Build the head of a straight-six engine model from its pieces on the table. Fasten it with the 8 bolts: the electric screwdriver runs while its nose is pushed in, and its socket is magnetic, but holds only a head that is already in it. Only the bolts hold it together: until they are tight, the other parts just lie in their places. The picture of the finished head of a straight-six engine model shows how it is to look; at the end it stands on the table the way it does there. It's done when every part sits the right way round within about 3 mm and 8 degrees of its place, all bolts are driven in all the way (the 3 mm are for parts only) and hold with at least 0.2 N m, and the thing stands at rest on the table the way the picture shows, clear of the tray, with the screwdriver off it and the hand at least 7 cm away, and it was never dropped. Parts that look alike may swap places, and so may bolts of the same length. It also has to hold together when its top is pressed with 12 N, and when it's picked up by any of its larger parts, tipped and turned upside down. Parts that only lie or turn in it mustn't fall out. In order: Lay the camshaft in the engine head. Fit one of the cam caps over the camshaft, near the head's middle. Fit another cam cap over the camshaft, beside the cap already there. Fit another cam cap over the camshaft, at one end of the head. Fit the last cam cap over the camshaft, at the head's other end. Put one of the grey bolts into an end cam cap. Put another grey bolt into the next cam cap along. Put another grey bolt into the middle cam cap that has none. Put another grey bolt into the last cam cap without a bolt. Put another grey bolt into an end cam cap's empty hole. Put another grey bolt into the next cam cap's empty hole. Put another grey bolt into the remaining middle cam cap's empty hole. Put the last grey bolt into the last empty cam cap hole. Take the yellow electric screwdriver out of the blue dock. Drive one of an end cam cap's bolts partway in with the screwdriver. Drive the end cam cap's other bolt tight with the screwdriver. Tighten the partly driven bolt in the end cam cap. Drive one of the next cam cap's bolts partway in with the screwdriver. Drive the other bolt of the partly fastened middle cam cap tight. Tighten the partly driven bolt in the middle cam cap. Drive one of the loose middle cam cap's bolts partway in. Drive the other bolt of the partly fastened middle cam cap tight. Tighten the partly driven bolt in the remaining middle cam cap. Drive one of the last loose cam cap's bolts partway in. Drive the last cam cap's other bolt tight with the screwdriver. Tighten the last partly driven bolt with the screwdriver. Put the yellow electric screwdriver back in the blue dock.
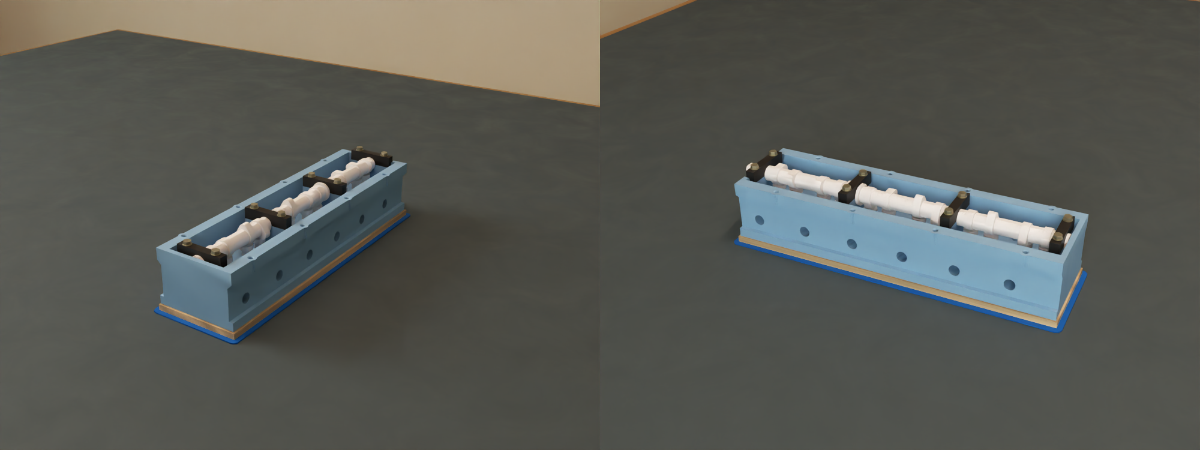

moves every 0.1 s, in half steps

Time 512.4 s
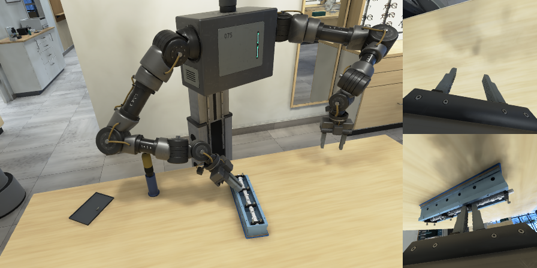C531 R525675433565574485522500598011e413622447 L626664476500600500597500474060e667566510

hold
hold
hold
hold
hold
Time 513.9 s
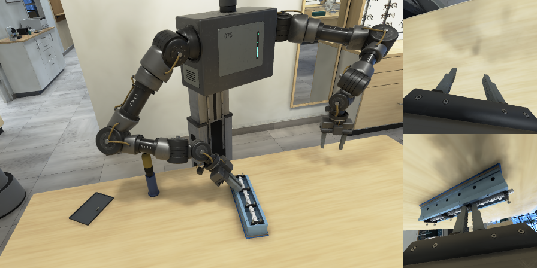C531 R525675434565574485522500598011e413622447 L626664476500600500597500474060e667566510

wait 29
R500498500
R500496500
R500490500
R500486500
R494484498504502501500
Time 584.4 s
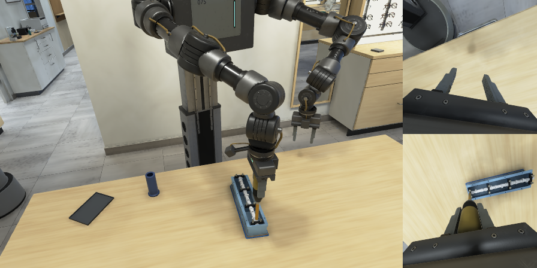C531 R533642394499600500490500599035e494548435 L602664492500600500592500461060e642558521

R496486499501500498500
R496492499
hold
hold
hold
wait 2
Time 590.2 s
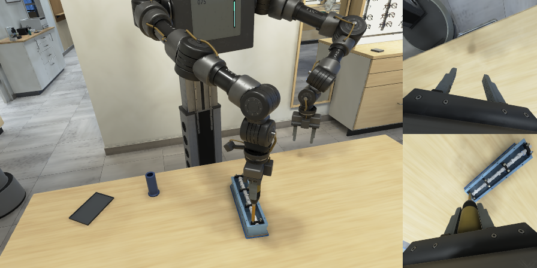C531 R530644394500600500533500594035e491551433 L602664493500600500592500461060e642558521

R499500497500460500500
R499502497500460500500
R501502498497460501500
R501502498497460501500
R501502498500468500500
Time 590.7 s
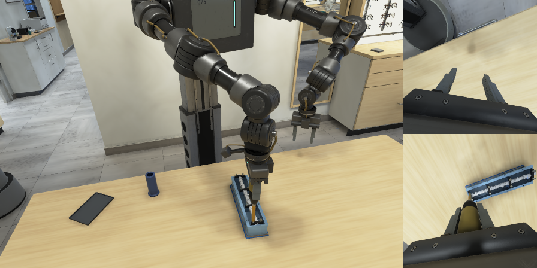C531 R530644394500600500501500600035e491550433 L602664493500600500592500461060e642558521

R501502498500482500500
hold
hold
hold
hold
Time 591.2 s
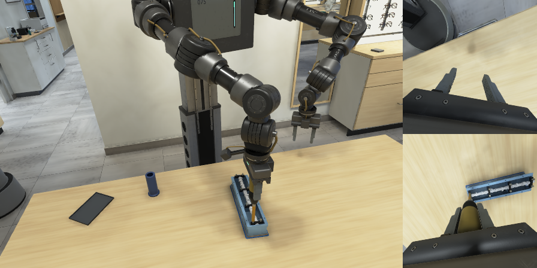C531 R530644394500600501489499599035e492550434 L602664493500600500592500461060e642558521

hold
hold
hold
hold
hold
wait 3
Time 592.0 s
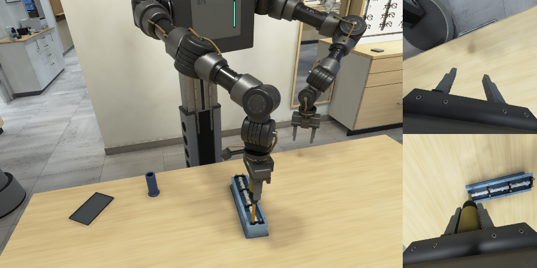C531 R530644394500600501489499599035e492550434 L602664493500600500592500461060e642558521

R501500498
R501496498
R501492498
R503486499
R506482500
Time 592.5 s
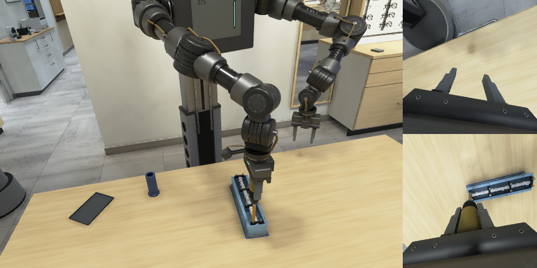C531 R530643393500600500489500599035e491549433 L602664492500600500592500461060e642558521

R508482501
R511486500
R507490498
R504494499
hold
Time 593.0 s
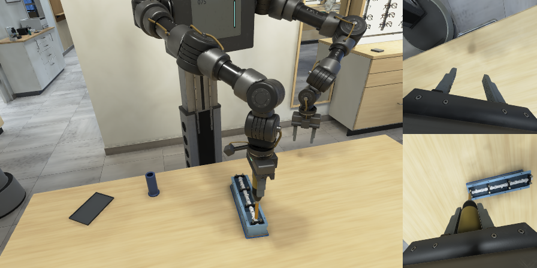C531 R532641393500600500490500599035e493547434 L602664492500600500592500461060e642558521

hold
hold
hold
R500498500
hold
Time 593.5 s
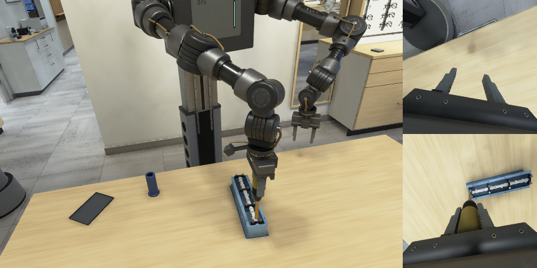C531 R532641393500600500490500599035e494547434 L602664492500600500592500461060e642558521

hold
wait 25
R497500501
R497502501
R495504502
R493506502
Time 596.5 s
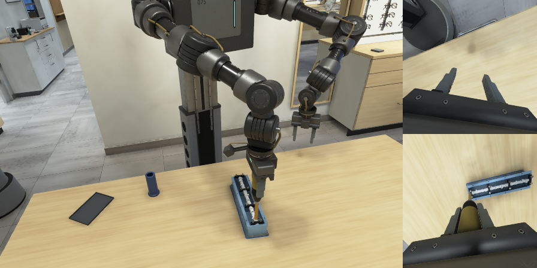C531 R532641393500600500490500599035e493548434 L602664492500600500592500461060e642558521

R490506503
R490506503
R493506502
R497506503
R499504502
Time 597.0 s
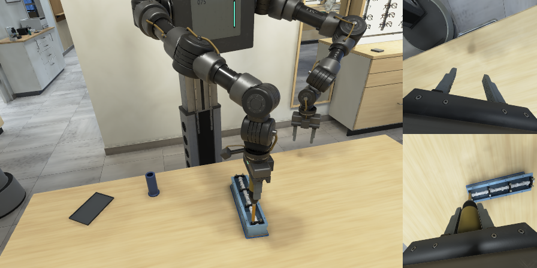C531 R530644394500600500490500599035e490549433 L602664492500600500592500461060e642558521

R500504500
R500502500
R500502500500502500500
R500502500500516500500
R500502500500530500500
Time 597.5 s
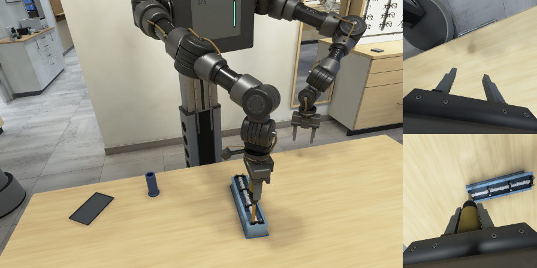C531 R530644394500600501494499600035e492550434 L602664493500600500592500461060e642558521

R500502500498538499500
R500502500498540499500
R501502498500540500500
R501502498500540500500
R500502500500540500500
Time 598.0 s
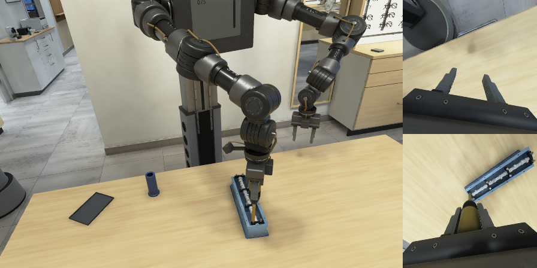C531 R530644394500600500529500596035e492551434 L601664493500600500592500461060e642558521

R500502500498538499500
R499502497498524499500
hold
R501502498500488500500
R501500498500470500500
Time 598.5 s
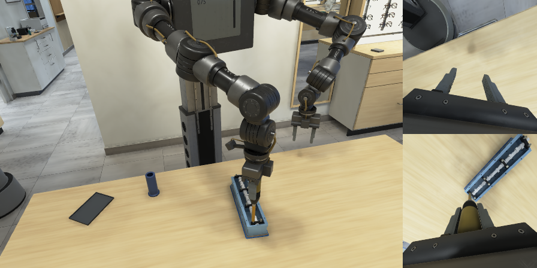C531 R530644394500600500543500590035e492552434 L601664493500600500592500461060e642558521

R501500498500460500500
R499500497498458499500e496490494
R499500497497458501500e494490494
R499500497497460501500
R500500500500460500500
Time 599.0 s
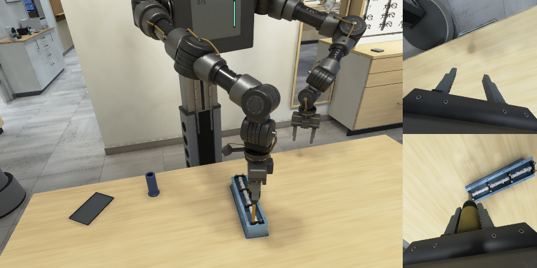C531 R530644394500600500508500600035e491550433 L601664493500600500592500461060e642558521

R501500498500462500500
R501500498500474500500
hold
hold
hold
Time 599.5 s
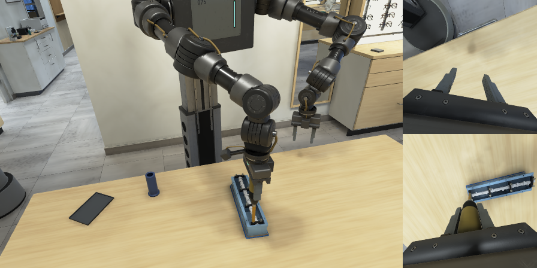C531 R530644393500600500490500599035e491549433 L602664493500600500592500461060e642558521

hold
hold
hold
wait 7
R500498500
R500492500
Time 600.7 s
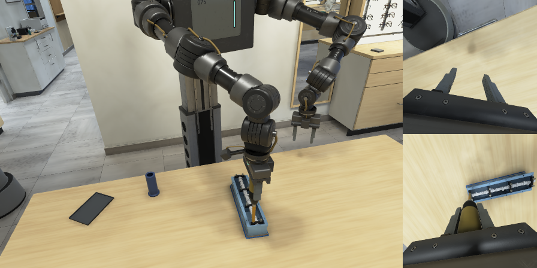C531 R530644393500600500490500599035e491549433 L602664493500600500592500461060e642558521

R502488501
R506484500
R508484501
R508486501
R508490501
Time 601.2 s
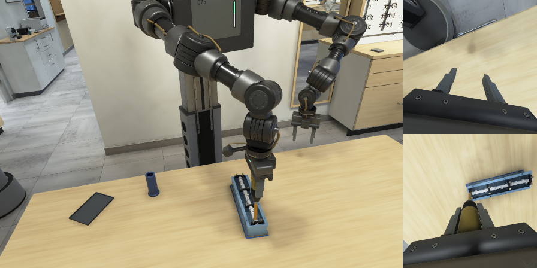C531 R532641393500600500490500599035e492548433 L602664492500600500592500461060e642558521

hold
hold
hold
hold
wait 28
R498498499
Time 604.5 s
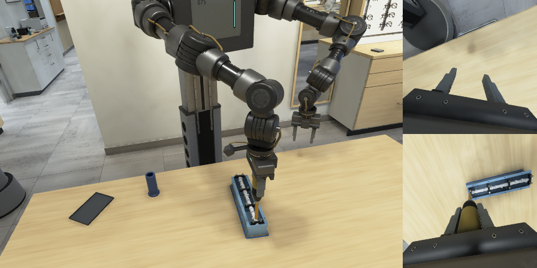C531 R532641393500600500490500599035e493547433 L602664492500600500592500461060e642558521

R496502499
R496506501
R496506501
R496506501
R495506502
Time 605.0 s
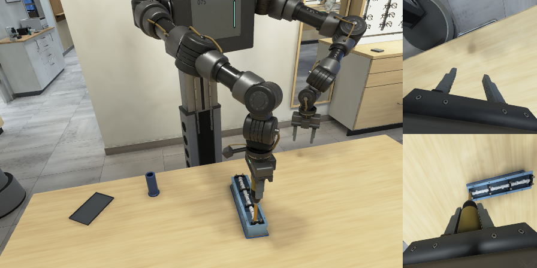C531 R531642393500600500490500599035e492548434 L602664492500600500592500461060e642558521

R499506504
R499504502
R500502500
R500502500
hold
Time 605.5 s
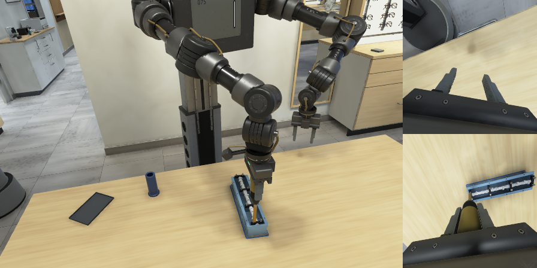C531 R531644393500600500490500599035e493550434 L602664492500600500592500461060e642558521

R499502502500506500500
R500502500500520500500
R500502500500534500500
R498502499500540500500
R498502499500540500500
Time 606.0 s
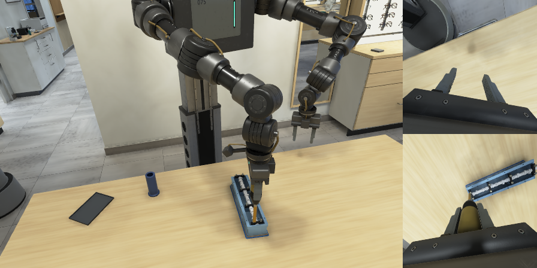C531 R531644393500600500507500600035e493551435 L602664493500600500592500461060e642558521

R498502499501540498500
R498502499500540500500
R498502499500540500500
R500502500500534500500
R499502502500520500500
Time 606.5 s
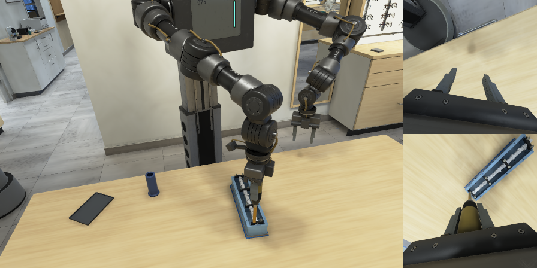C531 R531644393500600500544501590035e495552436 L602664493500600500592500461060e642558521

R499502502500500500500
R500502500500480500500
R500502500502466501500
R499502502500460500500
R499502502500458500500e488492492
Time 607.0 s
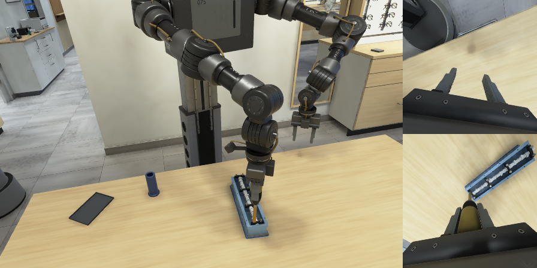C531 R531644393500600500528501596035e494552436 L602664493500600500592500461060e642558521

R499502502500458500500
R499502502500458500500
R499502502500460500500
R500502500502466501500
R500502500500480500500
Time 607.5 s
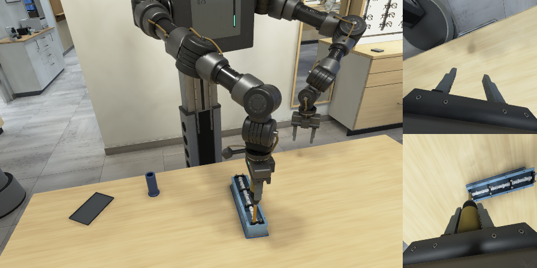C531 R531644393500600500493500600035e493550435 L601664493500600500592500461060e642558521

hold
hold
hold
hold
hold
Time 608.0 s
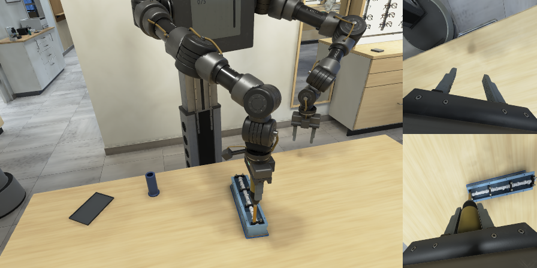C531 R531644393500600500490500599035e492550434 L601664493500600500592500461060e642557521

hold
hold
hold
hold
hold
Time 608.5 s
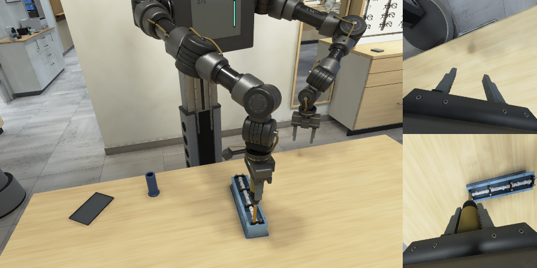C531 R531644393500600500490500599035e492550434 L602664493500600500592500461060e642557521

hold
hold
hold
R500498500
R501494498
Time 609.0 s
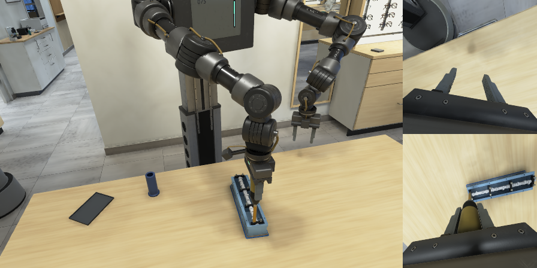C531 R531644394500600500490500599035e492549434 L602664493500600500592500461060e642557521

R503488499
R506482500
R508480501
R508484501
R507490498
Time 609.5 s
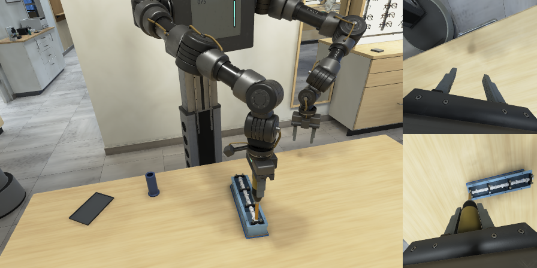C531 R532641393500600500490500599035e493547434 L602664492500600500592500461060e642557521

R504494499
hold
hold
R500498500
hold
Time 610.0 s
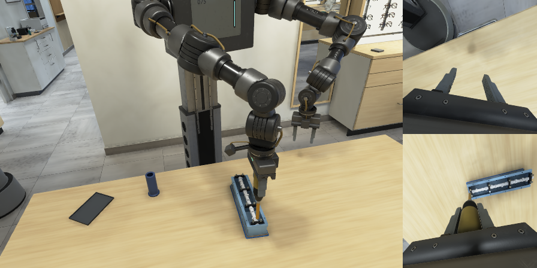C531 R533640393500600500490500599035e494547434 L602664492500600500592500461060e642557521

hold
hold
hold
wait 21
R497498501
R496500501
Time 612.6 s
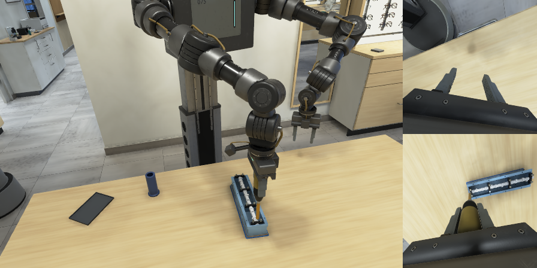C531 R533641393500600500490500599035e494547434 L602664492500600500592500461060e642557521

R494502500
R493506502
R492508504
R492508504
R493506502
